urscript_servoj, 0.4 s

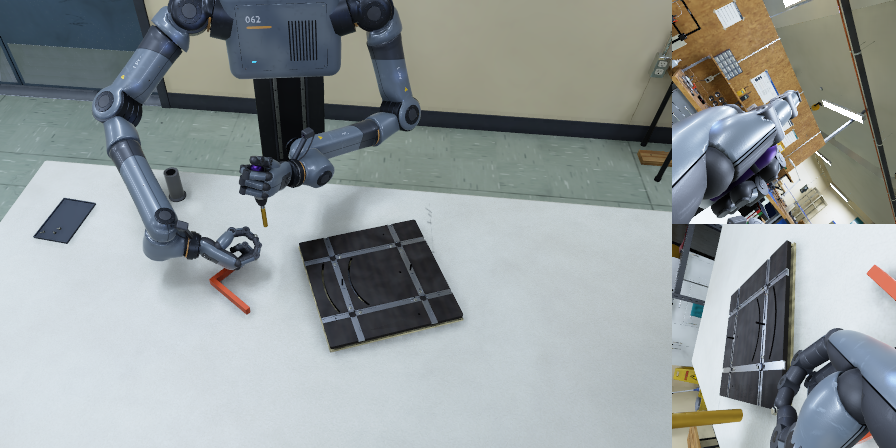R joints 33 48 -47 78 134 -64 24, 501 -84 87, -58 81 2, 66 48 -57, 0, tips 17 40 107, 24 50 109, 6 44 68, -13 41 60. L joints 9 21 -48 112 29 9 81, 482 -117 290, -5 -96 27, -98 -1 -22, 0, tips 69 -94 79, 25 -46 84, 6 -35 71, -13 -37 71. Torso joints 657. Base. Camera 1411 42 1087, -69 5 -73, 7 100 0
servoj([0.5775, 0.8383, -0.8177, 1.3575, 2.3427, -1.1086, 0.4109]) # right
rq_move(255) # right
set_thumb([0.017, 0.040, 0.107]) # right
set_index([0.024, 0.050, 0.109]) # right
set_middle([0.006, 0.044, 0.068]) # right
set_ring([-0.013, 0.041, 0.060]) # right
servoj([0.1630, 0.3639, -0.8408, 1.9552, 0.4999, 0.1626, 1.4161]) # left
rq_move(255) # left
set_thumb([0.069, -0.094, 0.079]) # left
set_index([0.025, -0.046, 0.084]) # left
set_middle([0.006, -0.035, 0.071]) # left
set_ring([-0.013, -0.037, 0.071]) # left
set_torso([0.657])
set_base([0.000, 0.000, 0.0000])

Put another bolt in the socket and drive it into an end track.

servoj([0.5606, 0.8201, -0.8290, 1.3897, 2.3660, -1.0789, 0.4157]) # right
set_thumb([0.019, 0.043, 0.105]) # right
set_index([0.024, 0.046, 0.107]) # right
servoj([0.1576, 0.3594, -0.8489, 1.9493, 0.4955, 0.1671, 1.4077]) # left
set_thumb([0.067, -0.095, 0.079]) # left
set_index([0.025, -0.046, 0.082]) # left
set_middle([0.006, -0.036, 0.068]) # left
set_ring([-0.013, -0.038, 0.068]) # left
set_torso([0.658])
set_base([0.000, 0.000, 0.0001])
